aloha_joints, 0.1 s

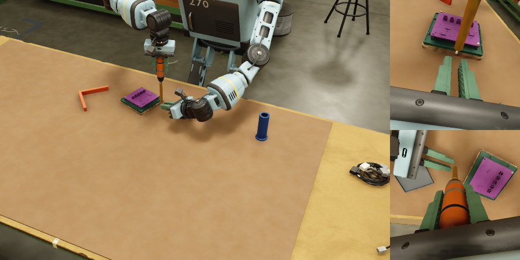R joints 107 15 -86 83 -94 93 49, 521 -36 216, 0 -1 -100, 33 -94 1, 31. L joints 74 11 -68 41 -52 73 -103, 527 -17 53, -28 -89 -36, -95 30 0, 12. Torso joints 452. Base. Camera 1856 671 1161, -71 -30 -64, -40 92 2
[1.300, 0.184, -1.189, 0.721, -0.911, 1.277, -1.799, 0.11, 1.875, 0.256, -1.496, 1.445, -1.643, 1.625, 0.849, 0.28, 0.452, 0.000, 0.000, 0.000]

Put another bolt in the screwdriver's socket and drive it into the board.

[1.299, 0.181, -1.188, 0.714, -0.911, 1.279, -1.803, 0.11, 1.881, 0.297, -1.487, 1.476, -1.636, 1.635, 0.900, 0.00, 0.452, 0.000, 0.000, 0.000]
